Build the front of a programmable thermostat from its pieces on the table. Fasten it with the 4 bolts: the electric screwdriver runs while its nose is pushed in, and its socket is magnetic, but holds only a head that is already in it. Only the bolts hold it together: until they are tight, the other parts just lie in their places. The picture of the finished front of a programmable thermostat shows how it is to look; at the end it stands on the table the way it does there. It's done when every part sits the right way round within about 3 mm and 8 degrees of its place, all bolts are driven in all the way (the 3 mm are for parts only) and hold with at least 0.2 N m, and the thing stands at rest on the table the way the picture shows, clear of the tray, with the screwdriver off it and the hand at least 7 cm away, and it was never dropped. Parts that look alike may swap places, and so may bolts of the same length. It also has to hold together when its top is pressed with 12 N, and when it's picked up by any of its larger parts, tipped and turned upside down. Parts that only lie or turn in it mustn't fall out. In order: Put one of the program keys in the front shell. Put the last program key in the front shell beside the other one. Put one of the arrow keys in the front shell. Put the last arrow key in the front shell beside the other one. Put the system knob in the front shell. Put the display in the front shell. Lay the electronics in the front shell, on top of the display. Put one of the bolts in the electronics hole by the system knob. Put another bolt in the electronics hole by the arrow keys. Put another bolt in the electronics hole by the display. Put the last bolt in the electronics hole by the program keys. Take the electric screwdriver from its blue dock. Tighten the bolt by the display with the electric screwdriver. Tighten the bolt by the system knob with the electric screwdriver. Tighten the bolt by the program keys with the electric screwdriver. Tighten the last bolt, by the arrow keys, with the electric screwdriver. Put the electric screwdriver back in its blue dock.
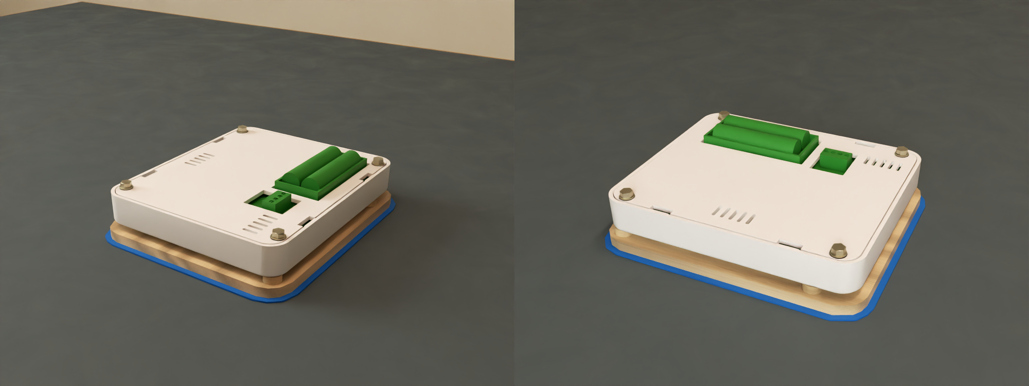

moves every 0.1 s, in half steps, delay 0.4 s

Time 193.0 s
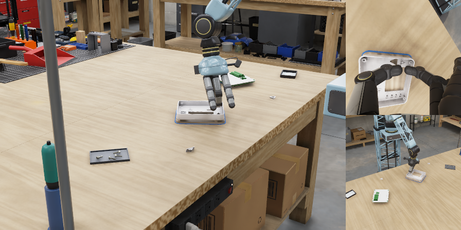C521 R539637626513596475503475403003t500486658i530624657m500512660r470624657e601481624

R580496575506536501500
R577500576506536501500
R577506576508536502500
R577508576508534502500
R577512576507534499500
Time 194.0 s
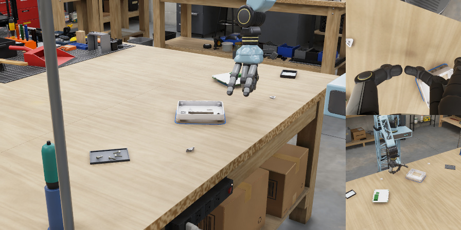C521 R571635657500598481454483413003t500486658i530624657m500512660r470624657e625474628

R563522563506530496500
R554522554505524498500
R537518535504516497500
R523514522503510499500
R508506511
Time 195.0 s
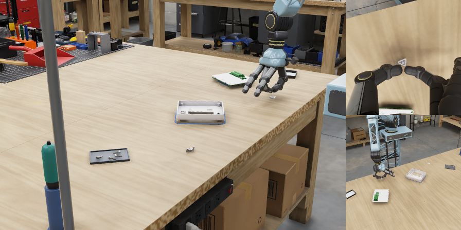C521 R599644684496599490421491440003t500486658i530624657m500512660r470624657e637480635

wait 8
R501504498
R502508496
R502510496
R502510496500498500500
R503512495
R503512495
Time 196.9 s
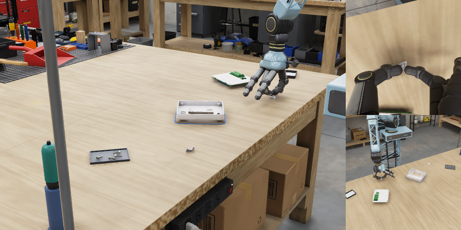C521 R600647683496599490421491439003t500486658i530624657m500512660r470624657e637481636

R500506500
R500498500t500499500
hold
Rt500499501
hold
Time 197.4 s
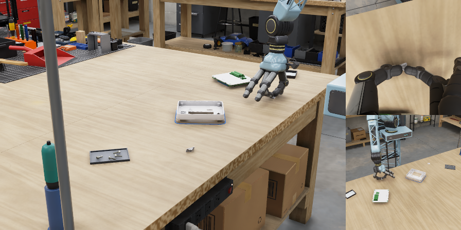C521 R600648683496599490421491439003t500486658i530624657m500512660r470624657e637482637

hold
hold
hold
Rt500502500m500498500
Rt500505500m500495500
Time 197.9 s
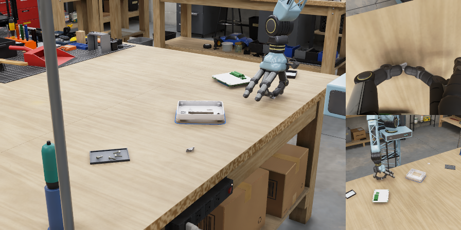C521 R600648683496599490421491439003t500485658i530624657m500512660r470624657e637482637

Rm500495500
Rt500505500m500496500
Rt500502499i500499501m500497498r500499501
Rt500503498i500494505m500494496r500497503
Rt500503497i500493506r500493506
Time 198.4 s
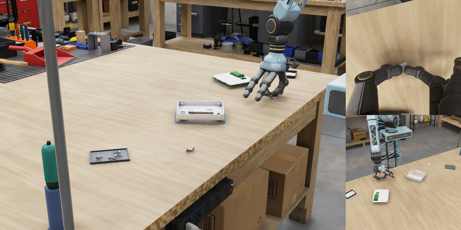C521 R600648683496599490421491439001t500487658i530624657m500511660r470624657e637482636

Ri500492506m500493496r500492506
Ri500492506r500492506
Ri500492506r500492506
Rt500504498i500492505r500492505
Ri500492505r500492505
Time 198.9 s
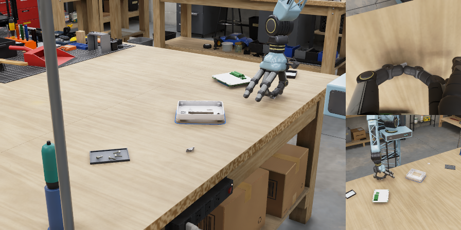C521 R600648683496599490421491439000t500489658i530620661m500509661r470622659e637482636

Ri500492505r500492505
Ri500492505r500493504
Ri500492505r500493504
Ri500492504r500493504
R498498499r500494503
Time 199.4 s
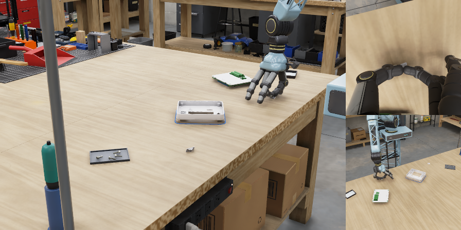C521 R600648683496599490421491439000t500488658i530608669m500509661r470609668e637482637

R496492498500498500500r500495503
R492484494500496500500i500497501r500495503
R482474483500492500500r500497502
R466466469497484501500
R449462454496476503500
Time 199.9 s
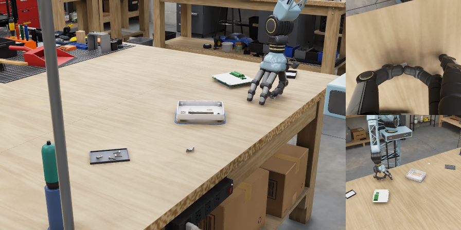C521 R600648683496599490421491439000t500488658i530597675m500509661r470599674e637482636

R436462443495472502500
R425468434495468502500
R420474431495466502500
R419480429495466502500
R419482429495468502500
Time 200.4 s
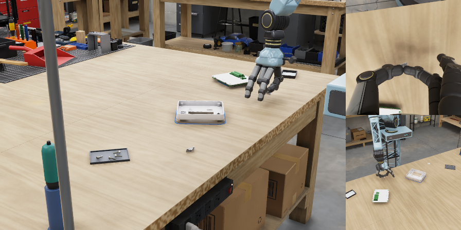C521 R593641678496599489428490431000t500488658i530594676m500509661r470595676e635477632

R420486427493468501500
R420490427493468501500
R419494429493466501500
R417496428493466501500
R417502428494466499500
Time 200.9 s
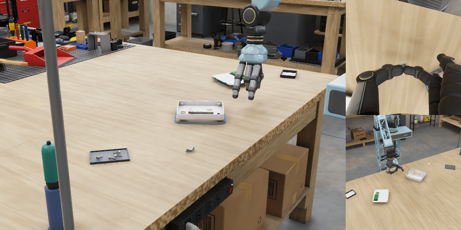C521 R573635660499599484451486414000t500488658i530594676m500509661r470595676e627473627

R421510432496468500500
R428520437496472500500
R442528449496478500500
R458534463496484500500
R473530478497492501500
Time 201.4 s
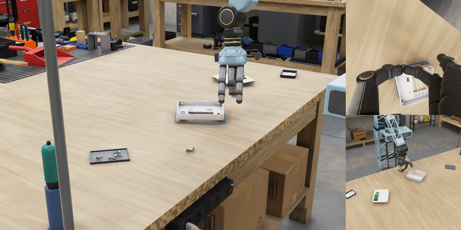C521 R553633642504598479478481404000t500488658i530594676m500509661r470595676e615474625

R489522490
R497512496
R500506500
R500502500
hold
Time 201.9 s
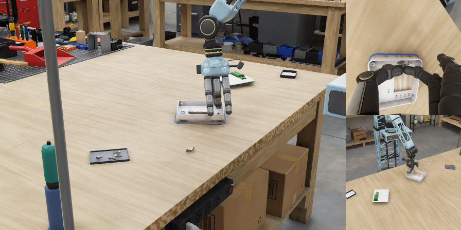C521 R539640630508597477496477403000t500488658i530594676m500509661r470595676e603482626

hold
hold
R500500500500498500500
hold
hold
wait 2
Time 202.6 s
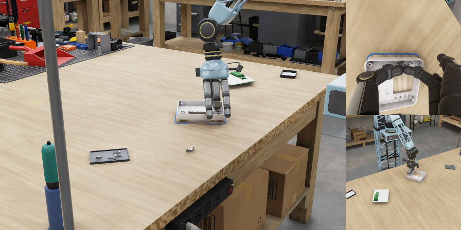C521 R539642630508597477495477403000t500488658i530594676m500509661r470595676e602483627

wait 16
R503502499500502500500
R505504498500504500500
R507508499502504501500
R506506501502504510500
R504506500500502518500
R504504500500502518500
R503504499500502513500
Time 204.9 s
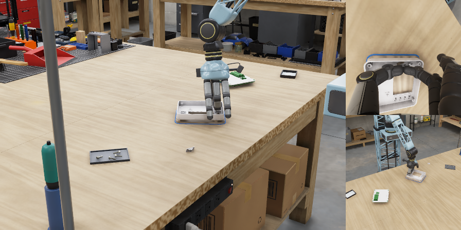C521 R539642630508597477495477403000t500488658i530594676m500509661r470595676e602483627

R501502503
hold
R500500504
R498500504
R501502503507500499500
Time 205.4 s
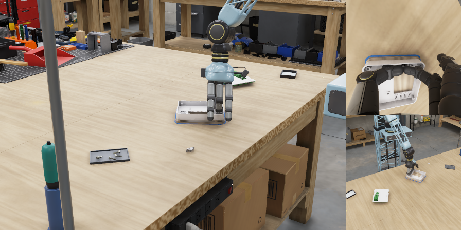C521 R540644630497598478495478403000t500488658i530594676m500509661r470595676e608482629

R501502498515500501500
R497502496517500501500
R499500497513500500500
R502502501510500498500
R501502498510500498500
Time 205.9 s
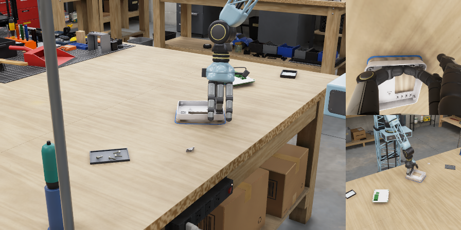C521 R540644631496598479495479402000t500489658i530594676m500509661r470595676e608482629

R501502498509500500500
R499500497507500499500
R498500499
R500500500
hold
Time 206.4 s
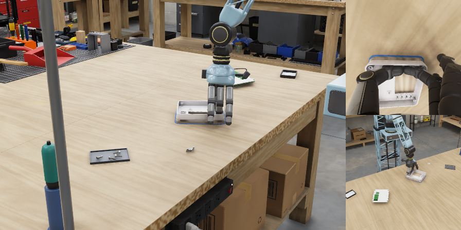C521 R540645630496599490495490401000t500489658i530594676m500509661r470595676e601477621

hold
hold
hold
hold
hold
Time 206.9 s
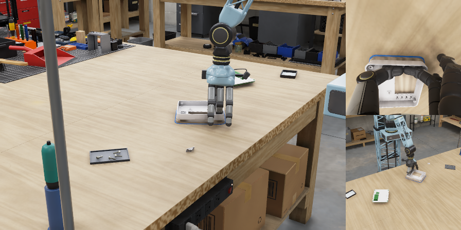C521 R540645630497600494495493400000t500489658i530594676m500509661r470595676e598476618

Rt500503498m500495497
Rt500501499m500498499
Rt500499500m500501500
Rt500497500i500513494m500503500r500512494
Rt500497500i500520489r500517491
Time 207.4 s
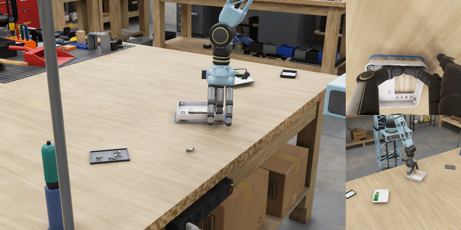C521 R540645630497600494495493400000t500489658i530594676m500509661r470595676e598476618

Ri500523486r500520487
Rr500516489
Ri500512491m500501499r500514490
Ri500507494r500509493
Ri500505496r500505496
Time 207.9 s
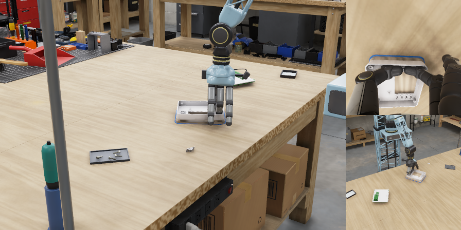C521 R540645630497600494495493400001t500487658i530605672m500511661r470604672e598476618

Rr500502498
Rr500504496
Ri500501499r500502498
R498494499r500503497
R498486499
R496476500
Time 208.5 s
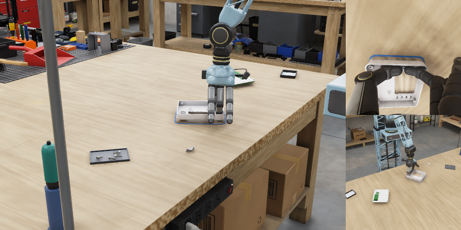C521 R540645630497600494495493400003t500486658i530624657m500513660r470623659e598476618

R496472500
R496474500
R497480501
R498488499
hold
hold
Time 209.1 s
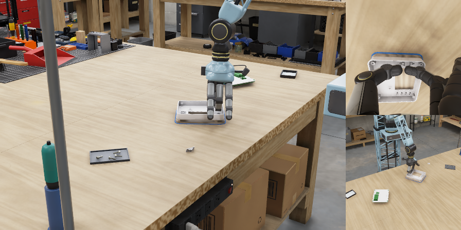C521 R539641630497600494495494400003t500486658i530625657m500513660r470622659e600473617

R500500500
hold
hold
hold
hold
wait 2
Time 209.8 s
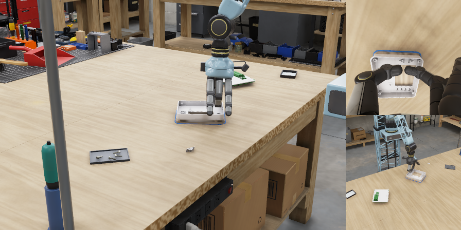C521 R539638630497600494495493400003t500486658i530625657m500513660r470622659e601472616

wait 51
R499498497t500497500m500503500
R496492489500498500500t500493500m500506500
R490484473497494501500t500490500m500509500
R483480452496488500500t500488500m500511500
R477480432496484498500t500490500m500510501e485484475
R468484412496478498500t500493500m500507500
R465488402495476497500
R464498399493476497500
R463504396493476497500
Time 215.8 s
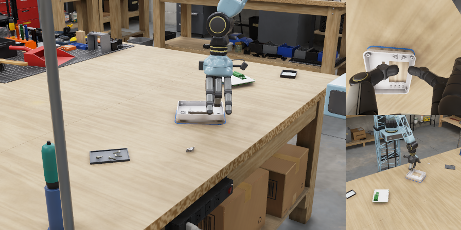C521 R536635624497600492501492400023t500476658i530625657m500523660r470622659e602470615

R463508394495476497500
R463508394495476497500
R463510396495476497500e447516471
R461516395493476497500
R463520396493478497500
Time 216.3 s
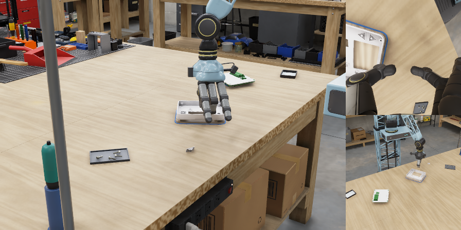C521 R527634598502599487521487403034t500471658i530625657m500528660r470622659e593469608

R466522402495480497500
R469522415496482498500
R472520432496484498500
R484516455496490498500
R492510474498494499500
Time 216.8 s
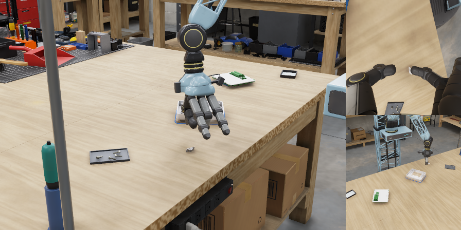C521 R518637572508598483540482410034t500470658i530625657m500528660r470622659e579474601

R496504489
R499502497
hold
hold
hold
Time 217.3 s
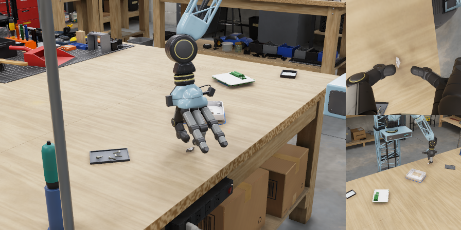C521 R513641559511598483548479415034t500470658i530625657m500528660r470622659e569480597

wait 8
R500502500
R504508500500498500500
R508512502500496500500
R507516503500496500500
R504516502500496500500
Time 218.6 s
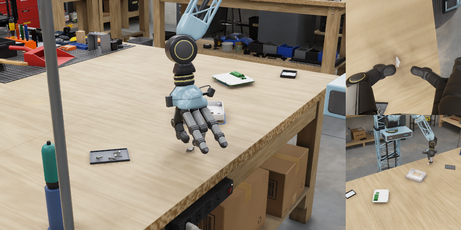C521 R513642559511598482548479415034t500470658i530625657m500528660r470622659e569480597

R503512499
R503506495
R506502492
R507502490
R508500488
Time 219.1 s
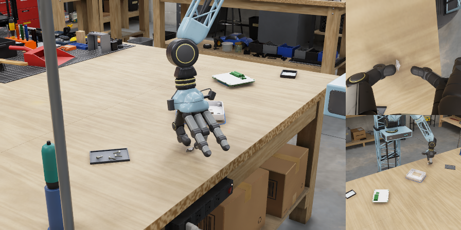C521 R514645559511598483551479416034t500470658i530625657m500528660r470622659e568482598

R508498488
R508498488
R508498488
R507496490
R503492493501500503500t500505500m500497500r500503498
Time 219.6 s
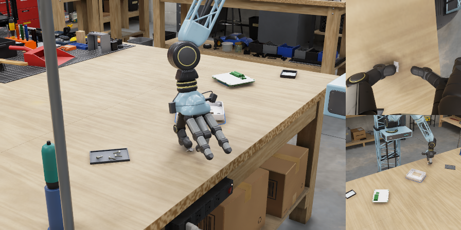C521 R515646558511598483551479417034t500470658i530625657m500528660r470622659e567482596

R498488499503500504500t500507500m500495500
R492488507506500505500
R486492516511498505500m500495500
R482498520513498506500t500502500m500495500
R483498516512498508500t500502500m500495500
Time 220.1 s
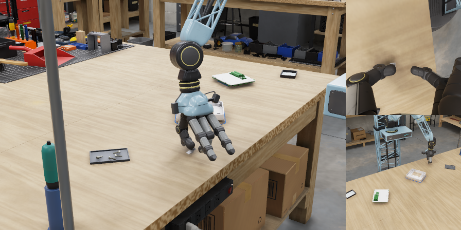C521 R517645555511598483551479416034t500470658i530625657m500528660r470622659e567480595

R488500512508500506500t500503499m500495500
Rt500504499m500495500
R496500503502500501500m500495500
Rt500504500m500496500
R500498500m500497500
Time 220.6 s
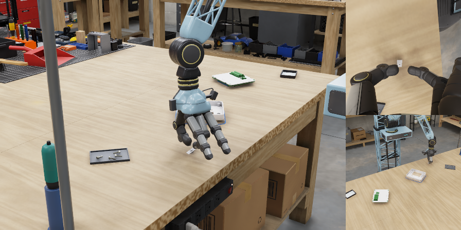C521 R513643558506599491553489416019t500477658i530625657m500520660r470624657e566476588

Rt500504500
Rt500500499i500499501m500498499
Rt500504497i500496504m500492496r500495504
Rt500507496i500493506m500487493r500493506
Ri500492506m500488494r500493506
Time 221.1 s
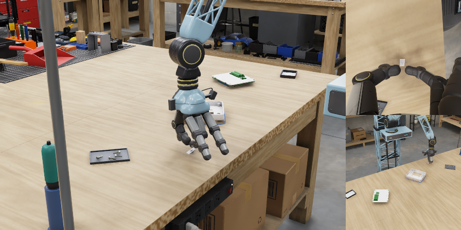C521 R513643559505600493553491416008t500482658i530625657m500513660r470625657e566475586

Rt500500502i500503497m500506503r500504497
Ri500505496m500507504r500506495
hold
Ri500505496
Ri500505496
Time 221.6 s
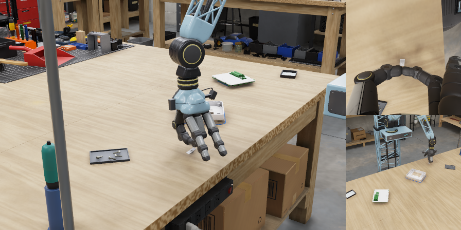C521 R513643559505600493553491416000t500486656i530617664m500505656r470619662e566475586

hold
hold
hold
hold
hold
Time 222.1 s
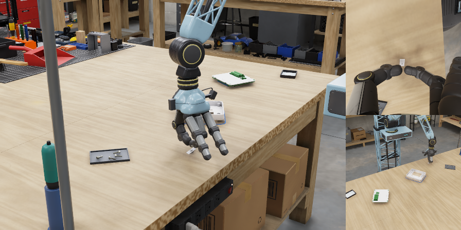C521 R513643559505600493553491416003t500485658i530622659m500512660r470625657e566475586

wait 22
R502500501500504500500
R502496501500512500500
R502494501500524500500
R502490501500540500500
R502490501500558500500
R502488501500574500500
R504490502500584500500
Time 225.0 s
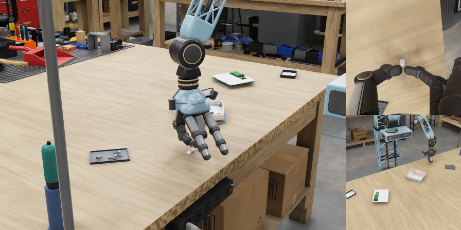C521 R513643559504600493550491414003t500485658i530625657m500512660r470625657e566475586

R504492502500588500500
R503494504500590500500
R503496504500590500500
R505498503500588500500e491484438
R504498502500588500500
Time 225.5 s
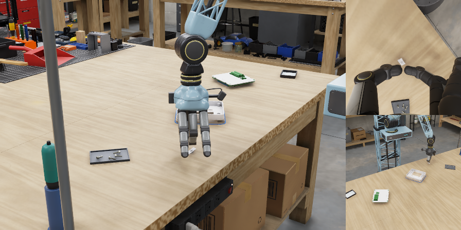C521 R513641559500600492499492400003t500485658i530625657m500512660r470625657e567470578

R503498499500588500500
R504500502501590498500
R504500502501590498500
R502500501502588501500
R502502501502588501500
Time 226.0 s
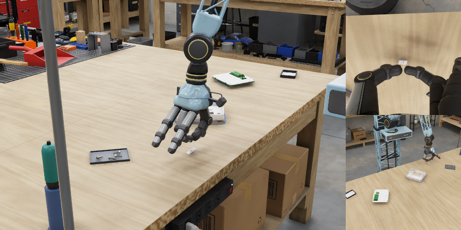C521 R514640560494600494428491432003t500485658i530625657m500512660r470625657e566465565

R502502501500588500500
R502504501500588500500
R502506501501588498500
R503508499501584498500
R500510500503572499500
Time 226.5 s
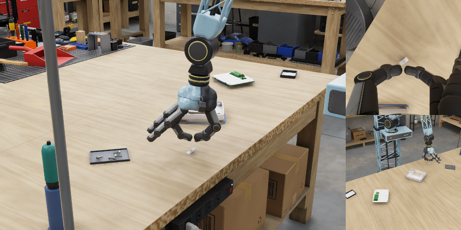C521 R515640561491600500400491504003t500485658i530625657m500512660r470625657e563464549

R501512503502558501500
R502510501502540501500
R502508501500522500500
R502504501500508500500
R500502500500502500500
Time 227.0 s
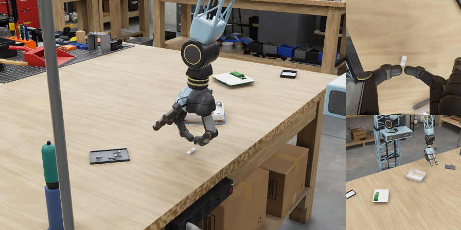C521 R515641561494600506430492571003t500485658i530625657m500512660r470625657e559467533

hold
hold
hold
hold
hold
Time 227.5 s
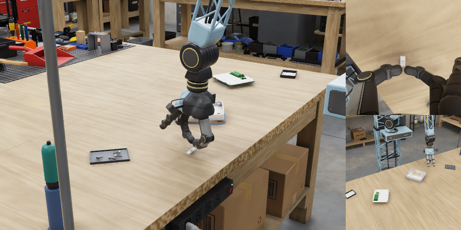C521 R515643561495600507446492584003t500485658i530625657m500512660r470625657e557469529

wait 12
R498504499
R496508498
R496512498
R496510498
R496510498
R496510498
R498508499
